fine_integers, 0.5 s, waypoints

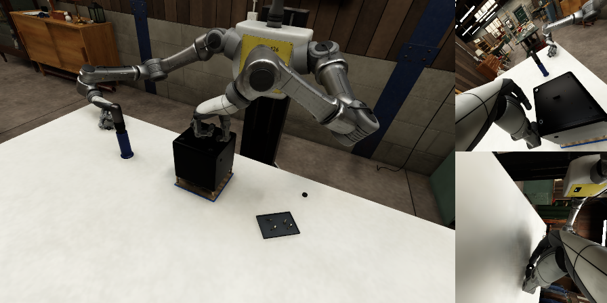R 541 -540 8, 68 43 -59, -50 86 5, 3, tips 17 37 122, 19 65 123, 7 48 70, -11 45 63. L 657 35 232, 0 0 -100, -25 97 0, 15, tips 16 -29 122, 18 -73 124, 7 -47 80, -11 -43 71. Base. Camera 1117 276 599, -73 -30 -62, -43 90 7
54073,-53998,823,-5483,21529,3510,286,1748,3726,12216,1920,6468,12292,718,4796,7030,-1067,4539,6253,65658,3528,23150,4029,-31109,-10,1465,1611,-2902,12242,1782,-7300,12356,704,-4674,7967,-1077,-4335,7113,0,0,0

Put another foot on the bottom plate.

53760,-54093,599,-5481,21530,3564,409,1747,3621,12220,1913,6573,12301,718,4799,7070,-1064,4511,6284,65641,3515,23159,4030,-31114,-13,1495,1623,-2891,12244,1779,-7297,12351,705,-4677,7980,-1075,-4335,7124,1,2,-2
